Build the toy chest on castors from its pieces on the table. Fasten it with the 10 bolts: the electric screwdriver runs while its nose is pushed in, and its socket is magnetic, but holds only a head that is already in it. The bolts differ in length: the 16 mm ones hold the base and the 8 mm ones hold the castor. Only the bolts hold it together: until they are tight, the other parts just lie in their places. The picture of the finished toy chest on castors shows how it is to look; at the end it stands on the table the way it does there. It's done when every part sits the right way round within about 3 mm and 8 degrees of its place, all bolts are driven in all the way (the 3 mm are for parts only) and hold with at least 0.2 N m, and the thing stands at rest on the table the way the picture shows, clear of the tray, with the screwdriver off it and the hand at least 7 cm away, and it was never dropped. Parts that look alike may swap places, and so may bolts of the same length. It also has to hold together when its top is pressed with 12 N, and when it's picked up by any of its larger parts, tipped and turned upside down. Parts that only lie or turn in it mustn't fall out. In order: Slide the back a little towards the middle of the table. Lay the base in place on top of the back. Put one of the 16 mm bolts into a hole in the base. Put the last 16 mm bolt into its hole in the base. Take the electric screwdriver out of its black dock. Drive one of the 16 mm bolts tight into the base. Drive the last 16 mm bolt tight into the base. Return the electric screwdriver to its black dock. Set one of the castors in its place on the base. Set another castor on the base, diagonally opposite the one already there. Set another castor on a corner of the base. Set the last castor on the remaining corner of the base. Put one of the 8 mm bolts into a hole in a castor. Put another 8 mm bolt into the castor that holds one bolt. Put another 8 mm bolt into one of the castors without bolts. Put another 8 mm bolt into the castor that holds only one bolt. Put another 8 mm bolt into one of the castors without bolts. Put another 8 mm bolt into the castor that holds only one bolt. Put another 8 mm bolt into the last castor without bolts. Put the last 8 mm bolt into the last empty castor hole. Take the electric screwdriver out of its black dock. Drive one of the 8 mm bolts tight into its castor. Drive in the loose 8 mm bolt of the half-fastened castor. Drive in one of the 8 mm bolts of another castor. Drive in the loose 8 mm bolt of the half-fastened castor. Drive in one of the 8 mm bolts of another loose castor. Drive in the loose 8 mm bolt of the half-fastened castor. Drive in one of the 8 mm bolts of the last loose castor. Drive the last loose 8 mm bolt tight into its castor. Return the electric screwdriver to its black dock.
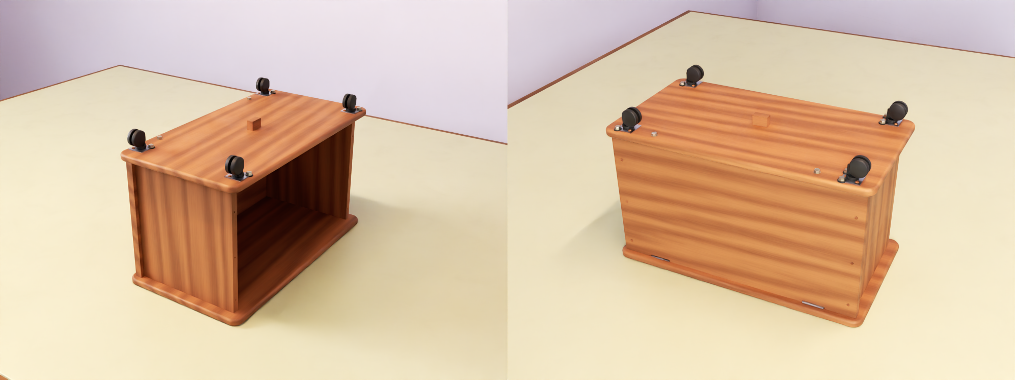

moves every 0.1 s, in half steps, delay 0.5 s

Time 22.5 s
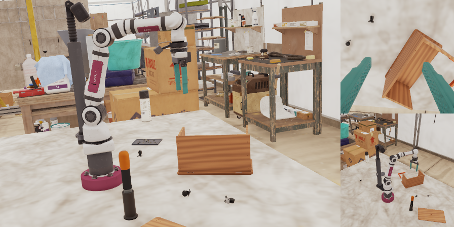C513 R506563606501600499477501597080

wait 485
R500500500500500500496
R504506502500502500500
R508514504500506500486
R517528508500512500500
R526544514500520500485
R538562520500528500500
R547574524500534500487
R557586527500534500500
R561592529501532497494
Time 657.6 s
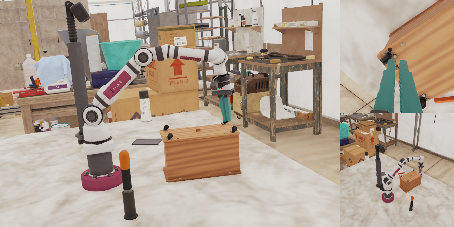C513 R550598617511599504420506559006

hold
hold
hold
hold
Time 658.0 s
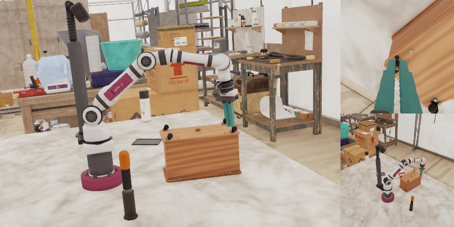C513 R552602614511599508423503564006

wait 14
R500502500
R502504499
R501508497
R501510497
R499512498
R499514498
R499512498
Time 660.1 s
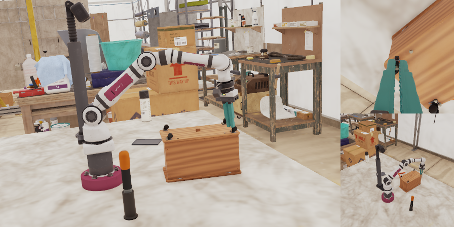C513 R552603614511599508423503564006

R499512498
R499510498
R500508500
R500504500
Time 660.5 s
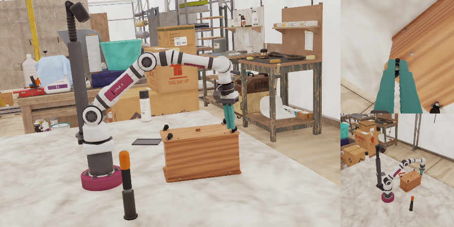C513 R552605614511599508423503564006

R500504500
hold
R500502500499500503500
hold
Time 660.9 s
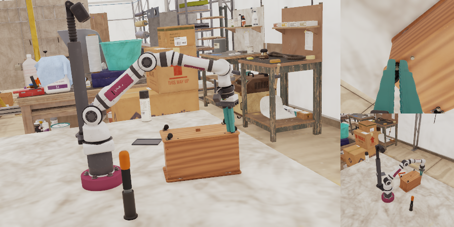C513 R552607614511599508423503564006

hold
hold
hold
hold
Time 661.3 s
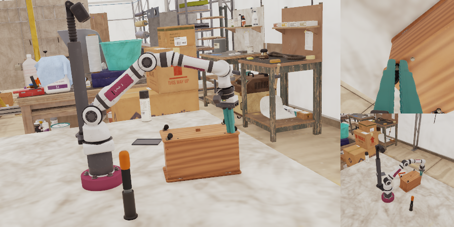C513 R552608614511599508423503564006

hold
hold
hold
R500502500
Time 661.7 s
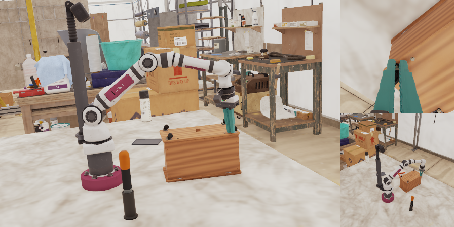C513 R552608614510599508423502564006

hold
R500504500
hold
R500502500
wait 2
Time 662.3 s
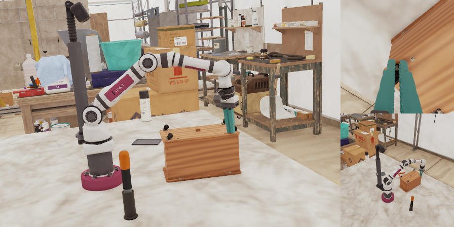C513 R552608614510599508423502564006

hold
hold
hold
hold
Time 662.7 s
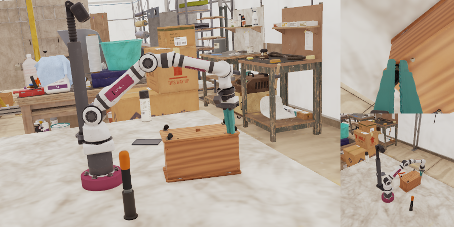C513 R552609614510599508423502564006

R500502500
R500502500500500500514
R500502500500500500509
hold
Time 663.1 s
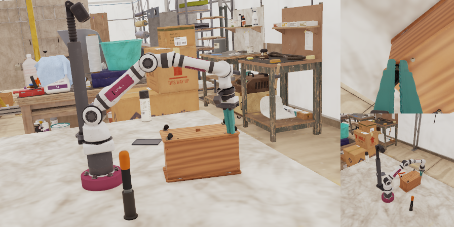C513 R552609614510599508423502564006

hold
hold
hold
hold
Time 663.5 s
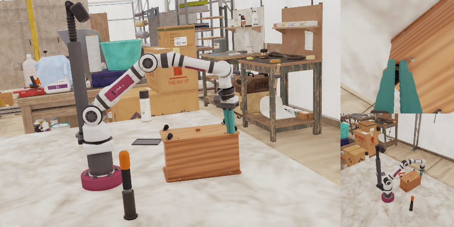C513 R552609614510599508423502564006

hold
hold
hold
hold
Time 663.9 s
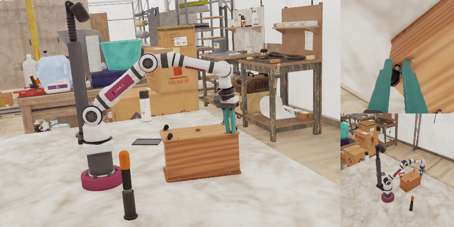C513 R552609614510599508423503564015

hold
hold
hold
hold
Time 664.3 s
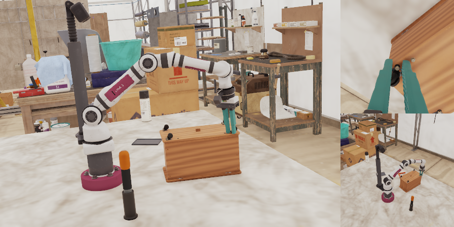C513 R552609614510599508423503564015

hold
hold
hold
hold
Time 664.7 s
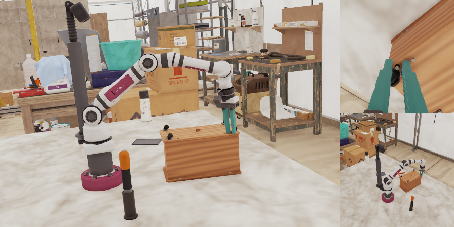C513 R552609614510599508423503564015

hold
hold
hold
hold
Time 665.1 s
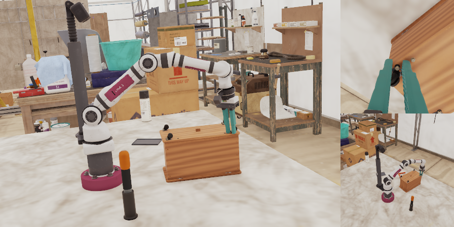C513 R552609614510599508423503564015

hold
hold
hold
hold
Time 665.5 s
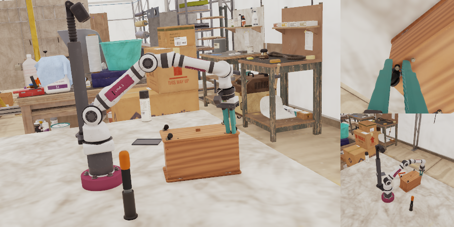C513 R552609614510599508423503564015

hold
hold
hold
hold
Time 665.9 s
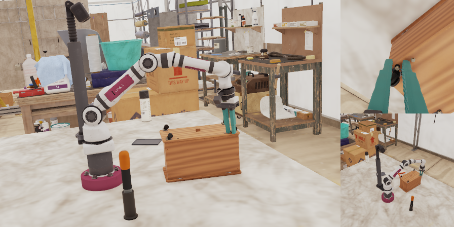C513 R552609614510599508423503564015

hold
hold
hold
hold
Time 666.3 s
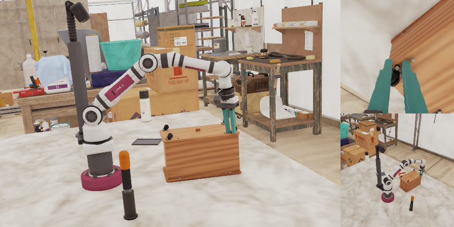C513 R552609614510599508423503564015

hold
hold
hold
hold
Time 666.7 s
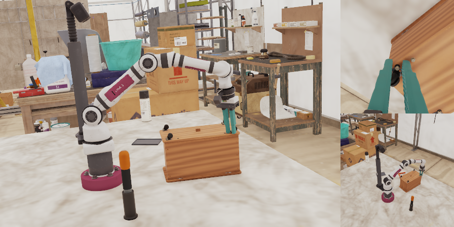C513 R552609614510599508423503564015

hold
hold
hold
hold
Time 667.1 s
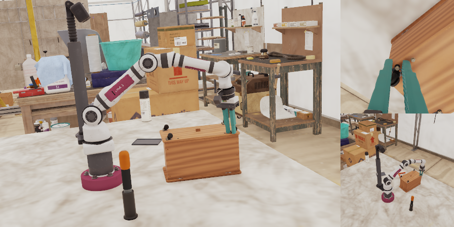C513 R552609614510599508423503564015

hold
hold
hold
hold
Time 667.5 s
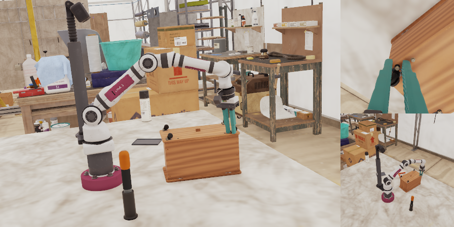C513 R552609614510599508423503564015

hold
hold
hold
hold
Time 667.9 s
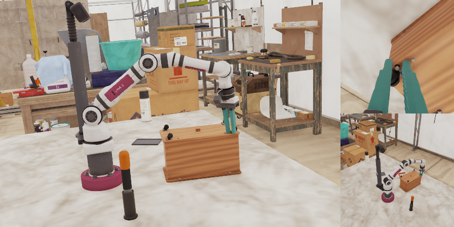C513 R552609614510599508423503564015

hold
hold
hold
hold
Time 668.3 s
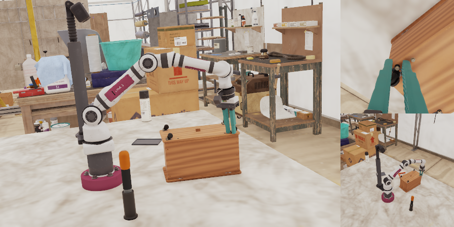C513 R552609614510599508423503564015

hold
hold
hold
hold
